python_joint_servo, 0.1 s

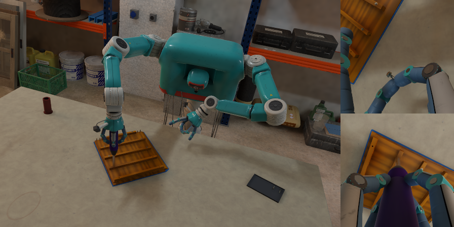R joints 98 42 -110 56 -59 71 5, 605 -272 166, 1 1 -100, -94 -34 -1, 29, tips 0 -21 122, 21 0 122, 0 22 122, -21 0 122. L joints 71 35 -90 128 -150 54 -33, 320 -29 87, 27 -60 -76, -91 -40 0, 0, tips 0 5 110, 75 0 122, 0 -6 110, -75 0 122. Torso joints 425. Base. Camera 1486 69 915, -84 -12 -53, -21 97 12
right.servo_j([1.713, 0.741, -1.916, 0.979, -1.030, 1.238, 0.084])
right.gripper.move(0.029)
right.move_thumb(0.000, -0.021, 0.122)
right.move_index(0.021, 0.000, 0.122)
right.move_middle(0.000, 0.022, 0.122)
right.move_ring(-0.021, 0.000, 0.122)
left.servo_j([1.232, 0.612, -1.577, 2.231, -2.615, 0.935, -0.573])
left.gripper.move(0.000)
left.move_thumb(0.000, 0.005, 0.110)
left.move_index(0.075, 0.000, 0.122)
left.move_middle(0.000, -0.006, 0.110)
left.move_ring(-0.075, 0.000, 0.122)
torso.move(0.425)
base.move(0.000, 0.000, 0.000)

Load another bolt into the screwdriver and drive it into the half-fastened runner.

right.servo_j([1.707, 0.738, -1.918, 0.976, -1.031, 1.234, 0.083])
right.gripper.move(0.014)
right.move_thumb(0.001, 0.002, 0.109)
right.move_index(-0.013, 0.000, 0.099)
right.move_middle(0.006, -0.010, 0.101)
right.move_ring(0.009, 0.001, 0.103)
left.servo_j([1.233, 0.611, -1.577, 2.229, -2.614, 0.934, -0.573])
left.move_thumb(0.000, 0.001, 0.108)
left.move_middle(0.000, 0.001, 0.105)
left.move_ring(-0.076, 0.000, 0.121)
